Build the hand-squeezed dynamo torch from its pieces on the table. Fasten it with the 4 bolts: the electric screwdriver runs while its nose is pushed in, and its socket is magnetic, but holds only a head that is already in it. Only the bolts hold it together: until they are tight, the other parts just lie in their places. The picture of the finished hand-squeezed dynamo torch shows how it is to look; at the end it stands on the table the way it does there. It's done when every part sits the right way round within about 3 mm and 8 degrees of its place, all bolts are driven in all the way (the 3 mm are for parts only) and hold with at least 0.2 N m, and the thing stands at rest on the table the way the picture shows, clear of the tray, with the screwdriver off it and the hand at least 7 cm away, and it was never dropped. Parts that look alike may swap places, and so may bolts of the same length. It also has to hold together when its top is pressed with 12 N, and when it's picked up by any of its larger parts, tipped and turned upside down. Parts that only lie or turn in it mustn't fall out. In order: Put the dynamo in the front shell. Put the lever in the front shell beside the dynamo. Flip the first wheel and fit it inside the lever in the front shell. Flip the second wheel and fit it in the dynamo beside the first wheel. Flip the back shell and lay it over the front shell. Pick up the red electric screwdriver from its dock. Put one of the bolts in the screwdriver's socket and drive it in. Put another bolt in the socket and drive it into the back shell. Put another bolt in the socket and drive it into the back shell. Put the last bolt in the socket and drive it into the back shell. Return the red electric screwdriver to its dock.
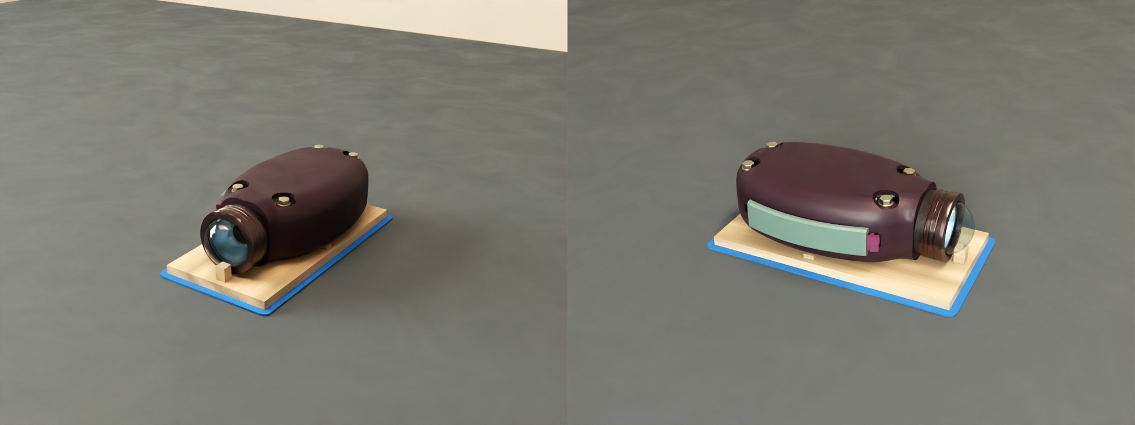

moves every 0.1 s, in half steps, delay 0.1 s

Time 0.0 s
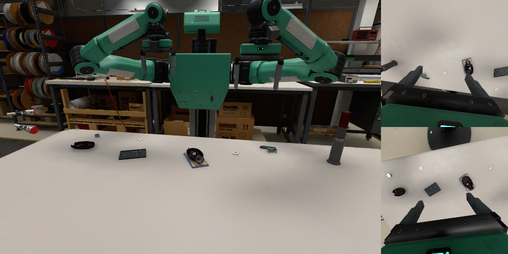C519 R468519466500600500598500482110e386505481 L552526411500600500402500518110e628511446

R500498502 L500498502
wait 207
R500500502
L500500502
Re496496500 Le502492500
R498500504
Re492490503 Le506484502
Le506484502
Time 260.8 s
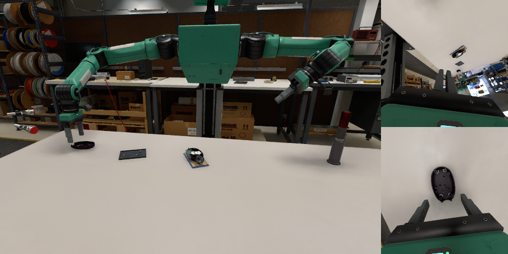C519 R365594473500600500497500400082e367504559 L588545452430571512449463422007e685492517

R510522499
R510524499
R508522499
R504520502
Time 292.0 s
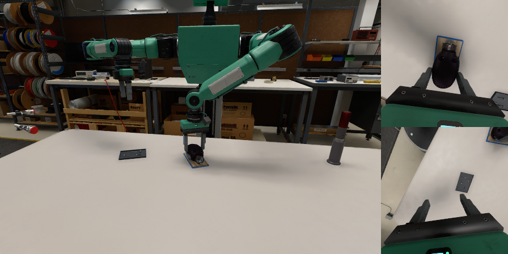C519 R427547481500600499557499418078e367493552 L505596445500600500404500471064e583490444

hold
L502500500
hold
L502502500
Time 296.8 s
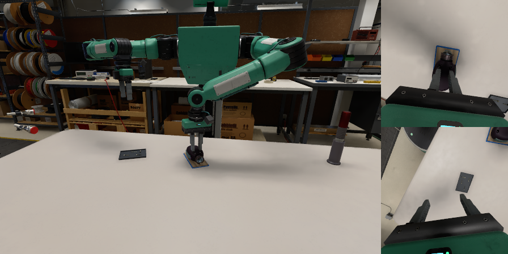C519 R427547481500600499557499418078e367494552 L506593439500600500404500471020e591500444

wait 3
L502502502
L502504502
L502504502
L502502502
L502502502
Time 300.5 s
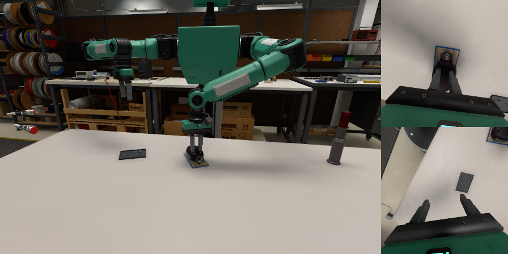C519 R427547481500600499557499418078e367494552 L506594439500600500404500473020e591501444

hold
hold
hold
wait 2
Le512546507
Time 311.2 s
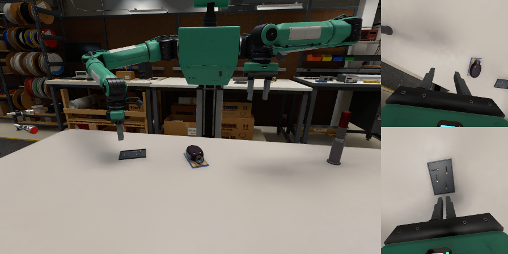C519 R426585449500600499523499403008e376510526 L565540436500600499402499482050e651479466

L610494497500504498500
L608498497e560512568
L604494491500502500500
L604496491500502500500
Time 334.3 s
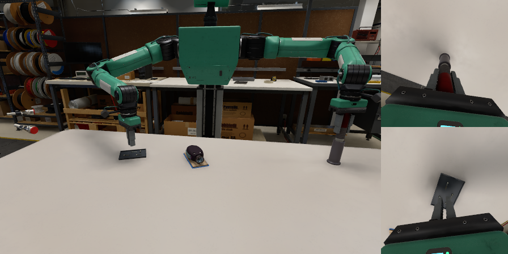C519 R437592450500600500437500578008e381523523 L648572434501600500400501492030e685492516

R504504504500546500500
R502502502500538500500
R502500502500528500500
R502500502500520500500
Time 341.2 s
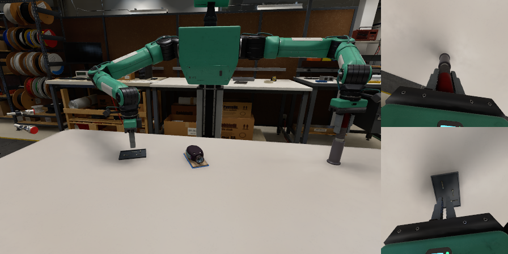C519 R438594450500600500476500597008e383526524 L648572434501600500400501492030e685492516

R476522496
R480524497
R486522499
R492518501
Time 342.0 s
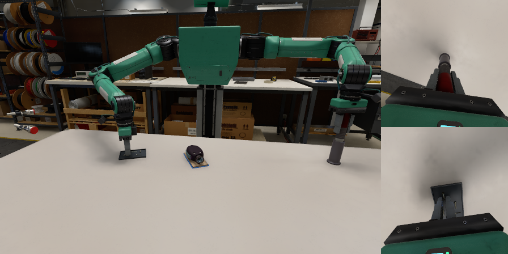C519 R432602449500600500476500597008e383528525 L648572434501600500400501492030e685492516

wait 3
R500500502
R500502502
hold
R498502502
R498502502
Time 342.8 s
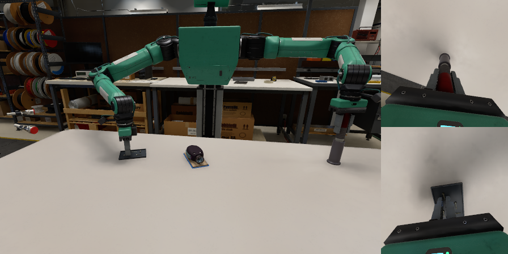C519 R432602448500600500476500597008e383528525 L648572434501600500400501492030e685492516

R500502502
R500502502
R500502502
R500502502
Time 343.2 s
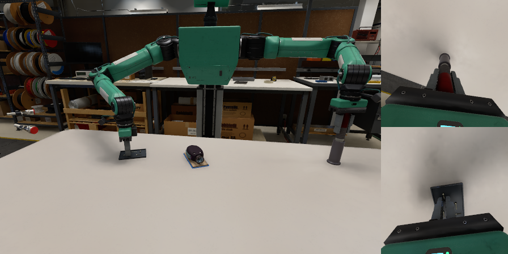C519 R432603449500600500476500597008e383529525 L648572434501600500400501492030e685492516

R498502500
R498502500
R498502502
R500502502
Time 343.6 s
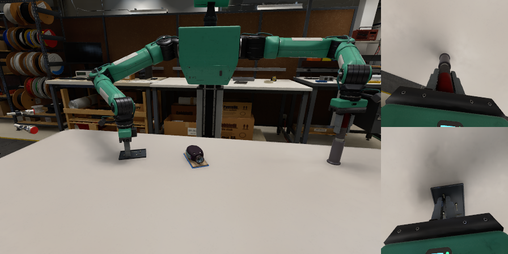C519 R432604448500600500476500597008e383529525 L648572434501600500400501492030e685492516

R500502502
R500502502
R500498502
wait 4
R498500502
hold
hold
hold
R498498502500500500492
hold
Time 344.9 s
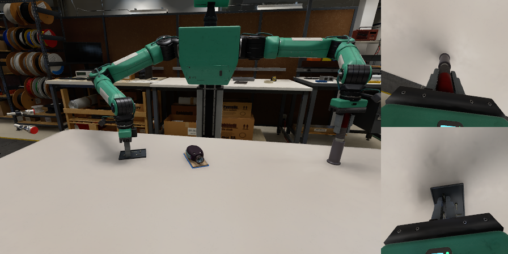C519 R432604448500600500476500597008e383529525 L648572434501600500400501492030e685492516

hold
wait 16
L498496502
R500490502 L500486502
R500480502500498500500 L500470502
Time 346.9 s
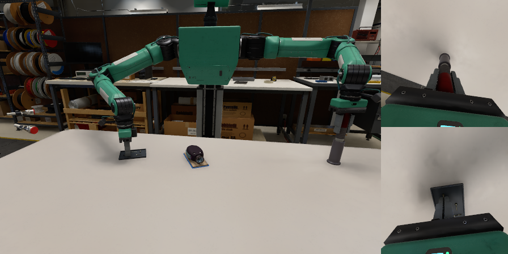C519 R432604448500600500476500597002e383529525 L648572434501600500400501492030e685492516

R500468502498492498500 L500448504
R500460504497486492500 L500430504
R504458504497476486500 L498412504
R510458503495466482500 L496396502
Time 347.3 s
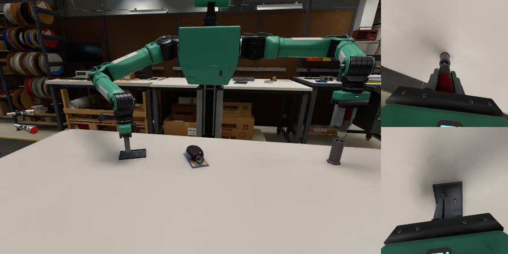C519 R433598448502600499471502596002e381527526 L648563434500600500400500492030e686491518

R514460503493460478500 L496390502
R518460505488456477500 L494388502
R524462504487454477500 L484390503
R528466506485456477500 L466394504
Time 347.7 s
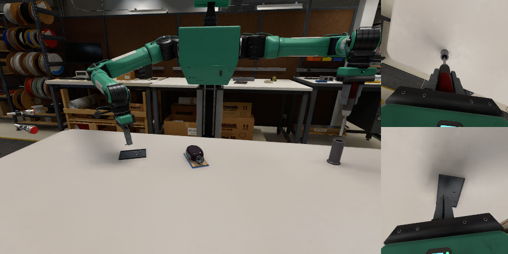C519 R436590449517598496446513583002e378523530 L648541434500600500400500492030e686489519

R532468506483456477500 L438410506
R530470506481456477500 L410436510
R532472504481456477500 L397464515e481484447
R534472504479458477500 L391482515
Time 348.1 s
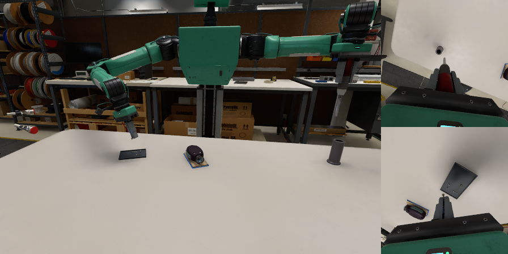C519 R442583450534594493426532559002e377522534 L636523435501600500400501492030e684488513

R536476506475460480500 L391494515
R539480508473460480500 L391500515e470486436
R538482506471462480500 L395496513
R540484503471462478500 L395492513
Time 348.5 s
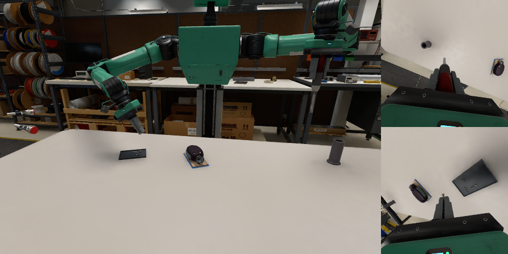C519 R450578450551586490419551528002e376523536 L613521438501600500400501491030e679485501

R542484503469464480500 L397490515
R542482505467464480500 L395488519e449480427
R541480507465466480500 L393488519
R541482507463468480500 L391490517
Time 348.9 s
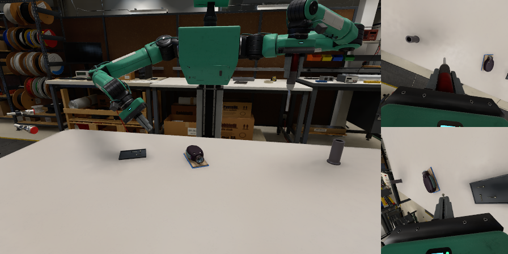C519 R459575451566574488425565492002e377527538 L591520441501600500400501492030e670481486

R541482507461470480500 L393494517e431480426
R541480507461470480500 L395496517
R541480509459472483500 L397496515
R543482509457474483500 L397496513
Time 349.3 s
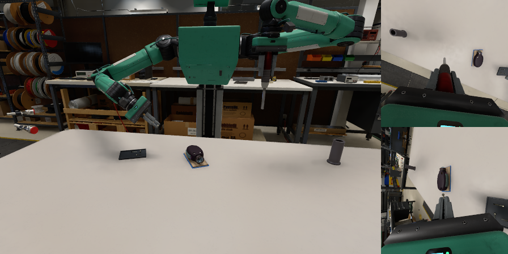C519 R468571452578561486440568458002e379532541 L568519444501600500400501492030e656477470

R543482507457476481500 L397494515e410482440
R541480507457478483500 L397492519
R539480508455480483500 L395492521
R539480508453482483500 L393496523e397484456
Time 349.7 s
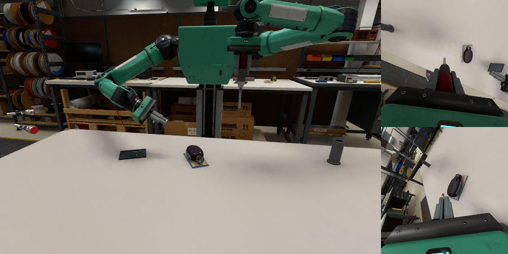C519 R476567453588545484458556429002e382538543 L546518446501600500400501491030e637473457

R538480504453484483500 L395496519
R542480503453486483500 L397494519
R542480501455488483500 L407492516
R540482501457490485500 L419494513
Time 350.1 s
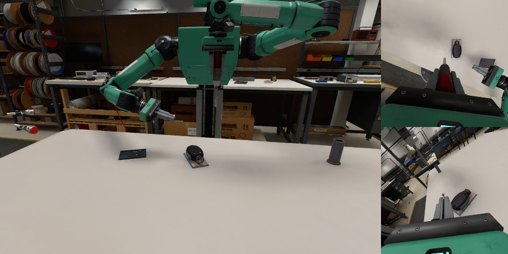C519 R485563454594528483474532409002e387549545 L523518450501600500400501492030e615470449

R538482502461492486500 L434494508
R540482499465494488500 L444494508
R542484497473498492500 L456494507e454492497
R542488497486500495500e523516483 L468494506
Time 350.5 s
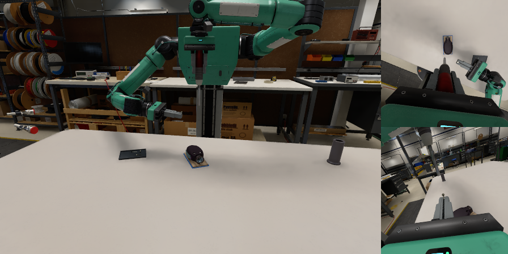C519 R492560454598513483482506402002e395558545 L507517452501600500400501492030e599469446

R536490498494500498500 L484494505
R532490498
R526492496
R522494499
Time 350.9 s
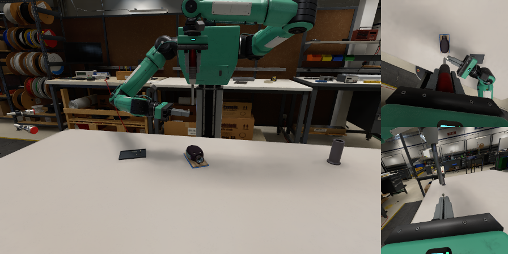C519 R499558453598509482482500402002e399560542 L502517453500600500400500492030e595468446

R514496501
R506498502
hold
hold
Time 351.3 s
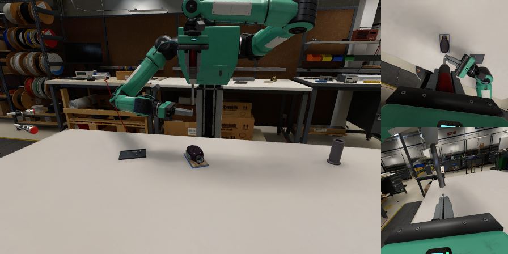C519 R503557452598510482482500402002e400561541 L503517453500600500400500492030e595468446

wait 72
L500500502
L500504504
L500508504
L500508504
L500508504
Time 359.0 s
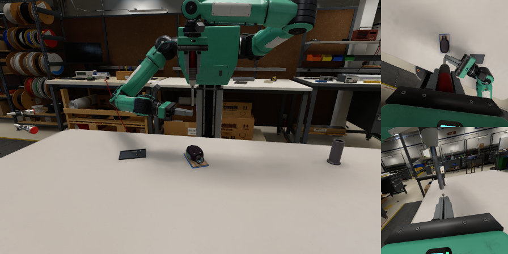C519 R503557452598510482482500402002e400561541 L502518453500600500400500492030e595469446

L502506504
L502504502
L502502500
L502502502
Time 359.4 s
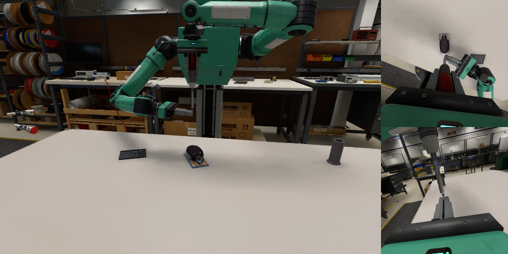C519 R503557452598510482482500402002e400561541 L502520453500600500400500492030e594470446

L502502504
L504502504
hold
L502500502
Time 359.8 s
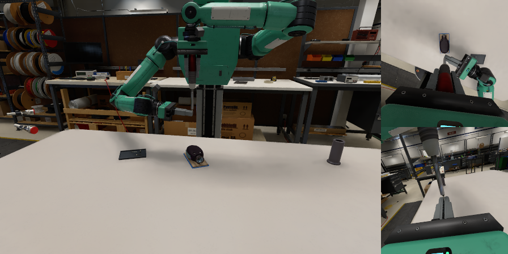C519 R503557452598510482482500402002e400561541 L502521453500600500400500492030e595470446

L502496502
hold
hold
hold
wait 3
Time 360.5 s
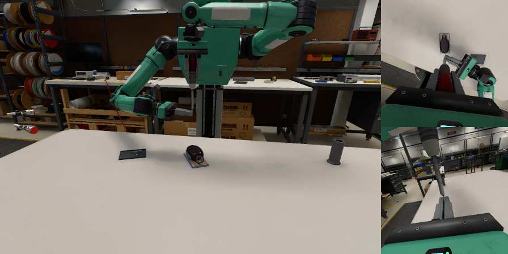C519 R503557452598510482482500402002e400561541 L502521453500600500400500492030e595470446

hold
L502498502500492500500
L500498500500478500500
L500500500500466500500
L500498502500460500500
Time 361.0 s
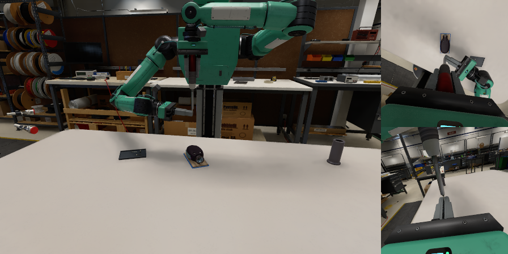C519 R503558452598510482482500402002e400561541 L502521453500600500401500484030e594470446

L502498504500460500500
L502496504500460500500
L502498504500460500500
L502498504500462500500
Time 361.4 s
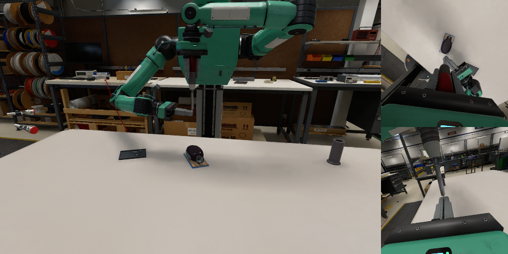C519 R503557452598509482482500402001e400561541 L502522453501600500412500453030e594469446

L502500504500462500500
L502500502502460500500
L500500502502460500500
L500500502502460500500
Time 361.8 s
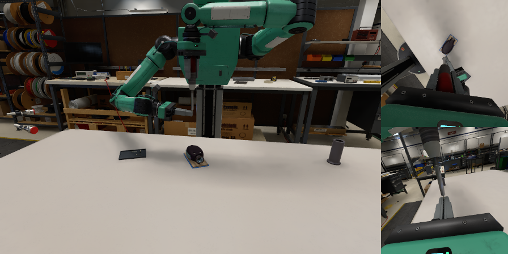C519 R503558452598510482482500402001e400561541 L502522453500600500426500432030e594468446

L502500502500462500500
L502498502500462502500
L504498502500462502500
L502498502500460500500
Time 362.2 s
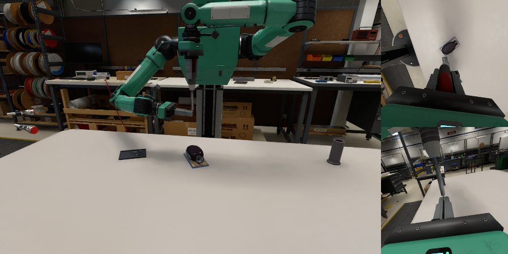C519 R503558452598510482482500402002e400561541 L502522453500600500452500412030e594467446

L502500502500460500500
L502498502500460500500
L502498504500460502500
L502498504502460500500
